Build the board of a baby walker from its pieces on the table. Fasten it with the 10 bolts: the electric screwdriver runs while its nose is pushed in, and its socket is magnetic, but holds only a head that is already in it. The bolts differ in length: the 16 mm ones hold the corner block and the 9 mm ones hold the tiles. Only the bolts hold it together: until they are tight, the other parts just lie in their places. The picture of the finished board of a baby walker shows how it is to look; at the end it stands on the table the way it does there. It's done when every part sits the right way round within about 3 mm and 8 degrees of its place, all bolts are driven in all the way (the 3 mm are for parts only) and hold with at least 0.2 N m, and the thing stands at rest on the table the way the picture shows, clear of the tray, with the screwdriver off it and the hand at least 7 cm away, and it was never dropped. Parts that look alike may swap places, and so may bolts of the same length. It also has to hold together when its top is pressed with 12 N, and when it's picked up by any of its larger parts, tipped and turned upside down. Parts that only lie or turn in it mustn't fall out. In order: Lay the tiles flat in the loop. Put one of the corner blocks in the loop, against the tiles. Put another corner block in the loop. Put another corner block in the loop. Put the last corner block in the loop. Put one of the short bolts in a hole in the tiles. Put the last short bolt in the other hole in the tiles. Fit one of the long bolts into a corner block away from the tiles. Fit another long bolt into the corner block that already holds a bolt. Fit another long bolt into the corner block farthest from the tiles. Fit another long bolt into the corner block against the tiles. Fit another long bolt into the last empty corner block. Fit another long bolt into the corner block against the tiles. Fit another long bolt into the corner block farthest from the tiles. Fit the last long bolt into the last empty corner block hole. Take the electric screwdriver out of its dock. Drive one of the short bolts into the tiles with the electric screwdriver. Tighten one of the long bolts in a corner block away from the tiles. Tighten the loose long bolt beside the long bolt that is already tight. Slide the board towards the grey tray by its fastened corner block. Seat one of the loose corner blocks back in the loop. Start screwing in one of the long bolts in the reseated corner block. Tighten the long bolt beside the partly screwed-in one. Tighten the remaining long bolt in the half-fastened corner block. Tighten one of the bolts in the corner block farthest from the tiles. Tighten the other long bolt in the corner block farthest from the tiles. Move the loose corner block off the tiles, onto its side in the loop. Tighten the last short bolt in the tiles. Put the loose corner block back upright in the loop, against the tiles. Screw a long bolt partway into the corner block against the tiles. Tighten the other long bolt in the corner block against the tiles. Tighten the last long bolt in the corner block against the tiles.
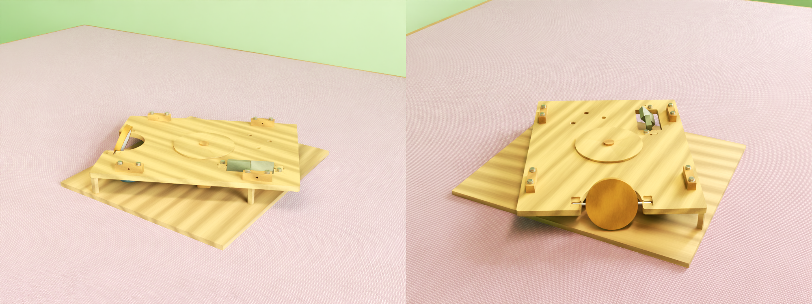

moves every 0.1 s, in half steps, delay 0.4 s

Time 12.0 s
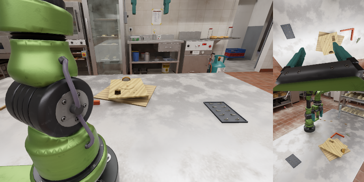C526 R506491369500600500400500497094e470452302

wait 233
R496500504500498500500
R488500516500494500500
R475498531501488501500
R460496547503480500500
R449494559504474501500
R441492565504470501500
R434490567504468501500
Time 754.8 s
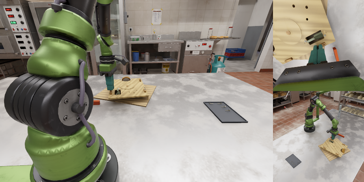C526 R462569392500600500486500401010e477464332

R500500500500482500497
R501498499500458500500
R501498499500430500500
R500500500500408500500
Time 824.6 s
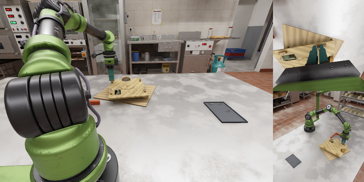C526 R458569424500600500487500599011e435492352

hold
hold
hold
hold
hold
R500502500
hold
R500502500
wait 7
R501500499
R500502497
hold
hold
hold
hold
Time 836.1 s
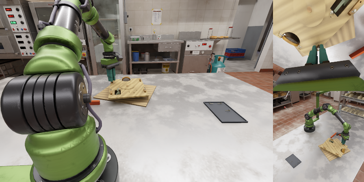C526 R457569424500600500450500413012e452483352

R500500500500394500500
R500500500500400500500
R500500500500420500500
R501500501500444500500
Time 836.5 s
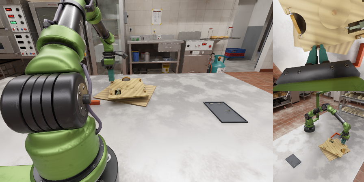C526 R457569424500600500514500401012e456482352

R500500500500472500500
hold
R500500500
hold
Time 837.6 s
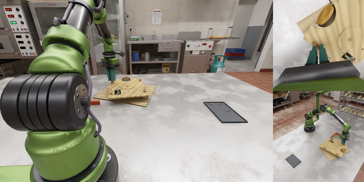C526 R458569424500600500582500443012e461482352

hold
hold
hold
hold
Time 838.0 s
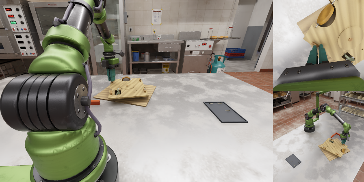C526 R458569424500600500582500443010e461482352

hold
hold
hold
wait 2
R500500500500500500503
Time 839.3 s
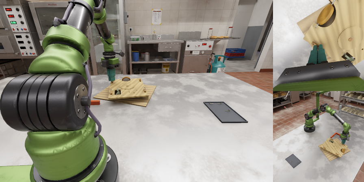C526 R458569424500600500582500443009e461482352

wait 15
R500498500
hold
hold
hold
hold
hold
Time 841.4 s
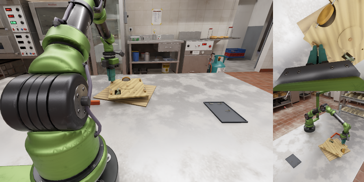C526 R458569424500600500582500443009e461482352

R500500500500500500497
hold
hold
hold
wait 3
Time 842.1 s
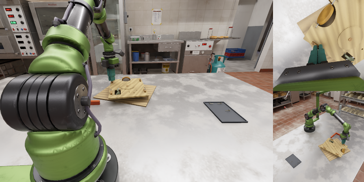C526 R458569424500600500582500443005e461482352

R500500500500500500508
hold
hold
hold
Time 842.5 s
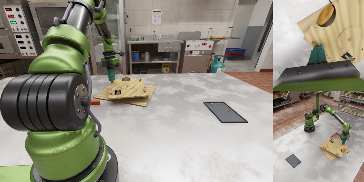C526 R458569424500600500582500443005e461482352

hold
hold
hold
hold
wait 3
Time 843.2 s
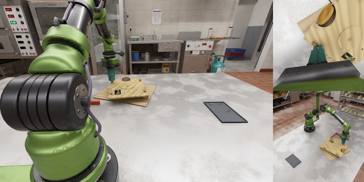C526 R458569424500600500582500443005e461482352

hold
hold
hold
R500502500500506500500
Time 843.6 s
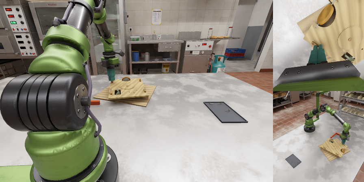C526 R458569424500600500582500443005e461482352

R500502500500528500500
R499502501500554500500
R500502500500584500500
R500502500500604500500e472502501
R500502500500610500500
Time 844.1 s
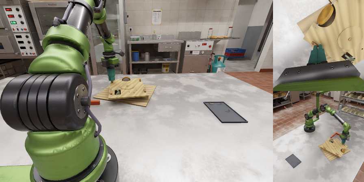C526 R458569424500600500582500442005e461482352

R499502499500612500500
R500502497500614500500
R501502499500614500500
R501502499499612501500
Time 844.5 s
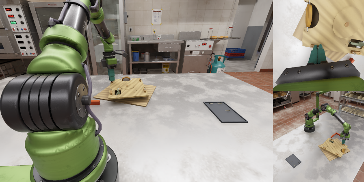C526 R458569424500600500538500407005e458482352

R500502500499612501500e469512501
R499502501500614500500
R497502500500614500500
R497502500500612500500
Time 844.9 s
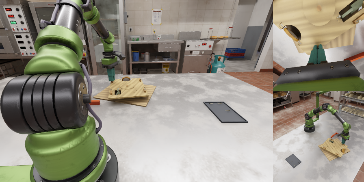C526 R458569424500600500457501410005e452483352

R499502501500612500500
R499502501500614500500
R500500500500614500500
R500500500500612500500e470518500
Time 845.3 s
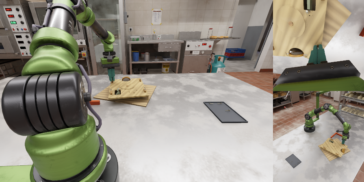C526 R458569424500600500404500471005e446485352

R500500500500612500500
R500502500500614500500
R501502499500614500500
R500500497500612500500
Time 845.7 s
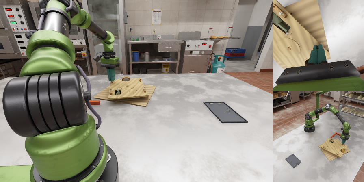C526 R458569424500600500414500551005e441488352

R499500499500612500500e472526501
R500500500500614500500
R501500501500614500500
R501500501500612500500
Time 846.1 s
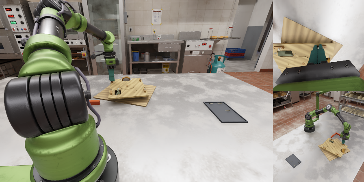C526 R458569424500600500480500598005e435492352

R500502500500612500500
R500502500500612500500e478536504
R500500500500614500500
R500500500500614500500
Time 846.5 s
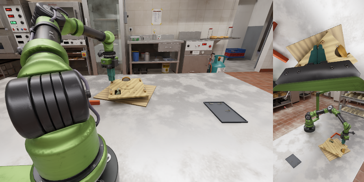C526 R458569424500600500559500580005e430497353

R500500500500606500500
R500500500500584500500
R499500501500558500500
R500500500500530500500
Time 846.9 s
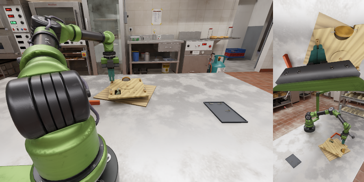C526 R458569424500600500599500511005e426504353

hold
hold
hold
hold
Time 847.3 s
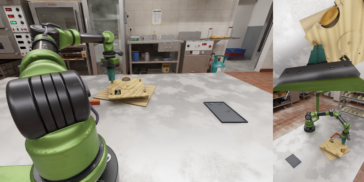C526 R458569424500600501587500450005e424509354

R500500500500500500515
R500500500500500500504
hold
R500500500500500500497
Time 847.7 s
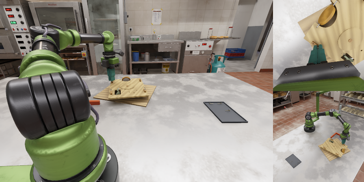C526 R457569424500600501585500447005e424510354

R500500500500500500497
hold
hold
hold
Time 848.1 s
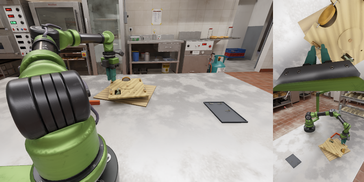C526 R457569424500600501585500447020e424510354

hold
R500500500500500500497
hold
hold
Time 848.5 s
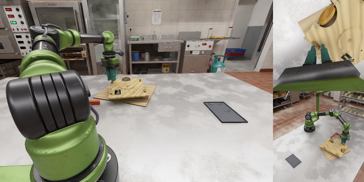C526 R457569424500600501585500447020e424510354

hold
hold
R500500500500500500497
hold
hold
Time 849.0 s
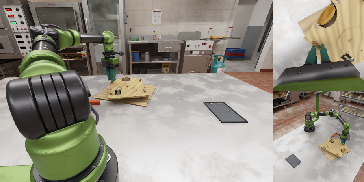C526 R457569424500600501585500447014e424510354

hold
hold
hold
R500500500500500500503
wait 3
R500500500500500500497
hold
hold
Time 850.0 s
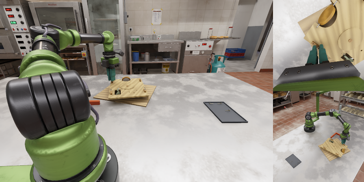C526 R457569424500600501585500447011e424510354

hold
hold
hold
hold
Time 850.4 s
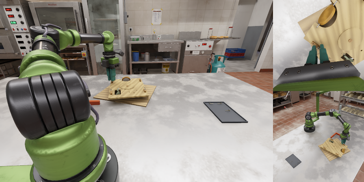C526 R457569424500600501585500447010e424510354

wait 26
R500496500
R501488501
R509478502500502500500
R520472502500504500526
R540468501500508500500
R559466500500512500500
R579472499500516500500e545494519
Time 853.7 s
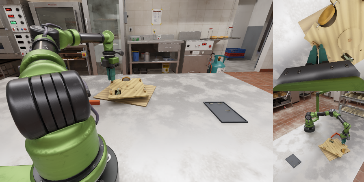C526 R458568424500600501585500447010e424509354

R593480498500518500500
R596488495500518500500
R593492493500518500500
R594496488500518500500
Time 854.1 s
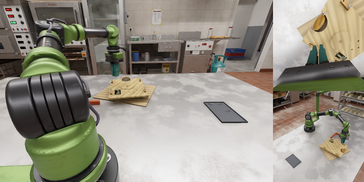C526 R466561425500600501581500442011e429505356

R597498486500518500500
R598498481500520500500
R597496477500520500500
R596494474500518500500
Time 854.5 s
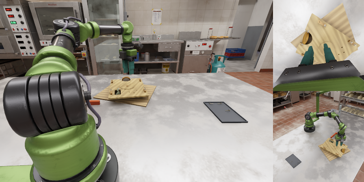C526 R485558424500600500573500432036e440505360

R595494473501518499500
R593496469501518499500e558508504
R589498465500518500500
R586500459499520499500
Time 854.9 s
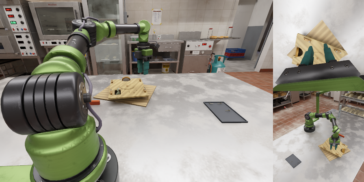C526 R506558420500600500562500422036e454505363

R586502456500520500500
R587504449500518500500
R584502444500518500500
R581502441501518499500
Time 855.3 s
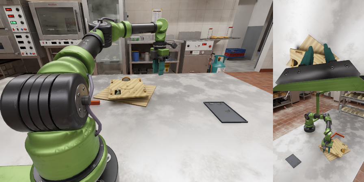C526 R526557413500600500551500414036e467506364

R581504441501518499500
R581508441500520500500
R581510438499520499500
R576512434499518499500
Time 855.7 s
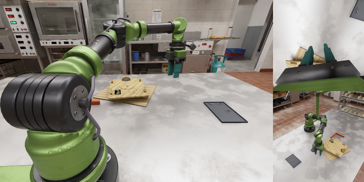C526 R544557403500600500539500408036e478506362

R572516433500518500500
R568520432500518500500e551520479
R565526432500518500500
R562534432500516500500
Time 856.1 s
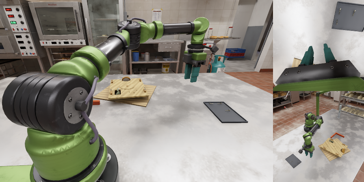C526 R562559390500600500525500403036e491507359

R556540432501516499500
R550544440501514499500
R544542448500512500500
R532534462499508499500
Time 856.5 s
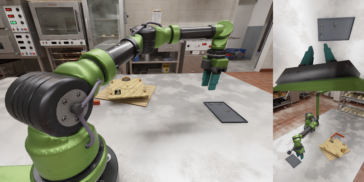C526 R576563376500600500512500401036e502510354

R519524476499506499500
R508514488
hold
hold
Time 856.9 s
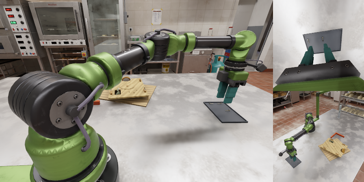C526 R587572363500600500502500400036e511515349

hold
hold
hold
hold
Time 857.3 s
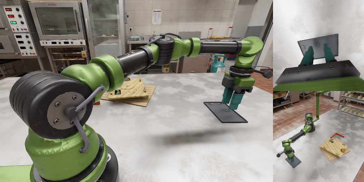C526 R590575359500600500499500400036e513517348

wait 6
R500500500500500500497
R500504500
R500510500
R501514499
R501514499500498500497
R501510499
R501506499500500500497
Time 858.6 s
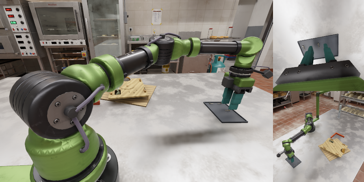C526 R590576359500600500499500400033e513517348

hold
R500500500500500500497
hold
R500500500500500500497
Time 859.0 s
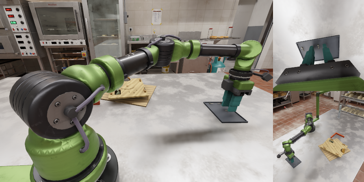C526 R590578359500600500500500400027e513518348

R500502500
R499504501500500500497
R499508501
R500510500500500500497
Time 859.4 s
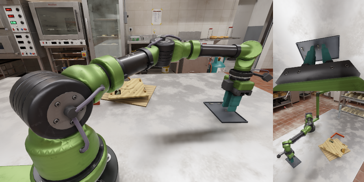C526 R590578359500600500500500400021e513518348

R500510500
R500510500
R500510500
R501510499
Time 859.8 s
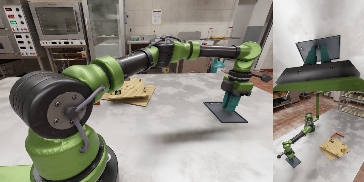C526 R590579359500600500500500400018e513519348

R499508499
R500500500500500500503
R500500500500500500503
R500500500500500500503
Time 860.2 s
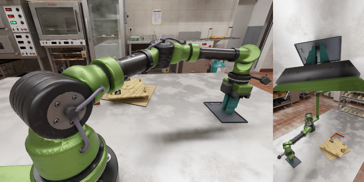C526 R590581359500600500500500400015e513520348

R500500500500500500497
hold
hold
R500500500500500500493
R500500500500500500494
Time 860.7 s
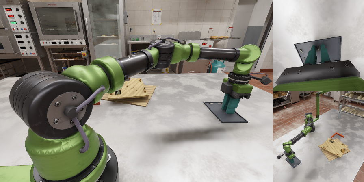C526 R590581359500600500500500400018e513520348

R500500500500500500496
R500500500500500500497
hold
hold
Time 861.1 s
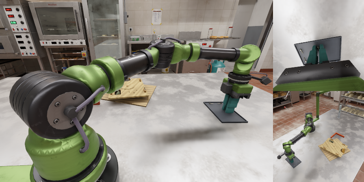C526 R590581359500600500500500400009e513520348

R500500500500500500497
hold
hold
hold
hold
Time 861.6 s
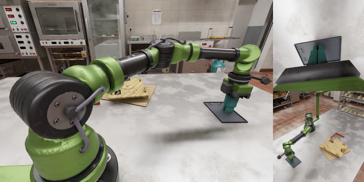C526 R590581359500600500500500400006e513520348

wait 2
R500498500
R500494497
R500490497500494500500
R500486500500488500500
R500488500500480500500
R499492499500474500500
R499496499500468500500
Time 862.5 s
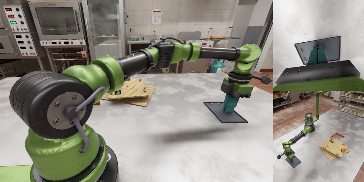C526 R590580359500600500500500400006e513519348

R499498499500464500500
R500502497500462500500
R500502497500462500500
R499500499500462500500
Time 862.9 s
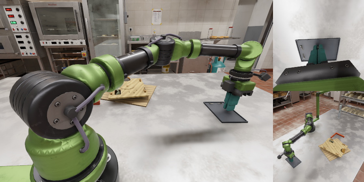C526 R590578359500600500516500401006e513517348

R500498497500462500500
R500500497500462500500
R500500497500464500500
R500500500500464500500
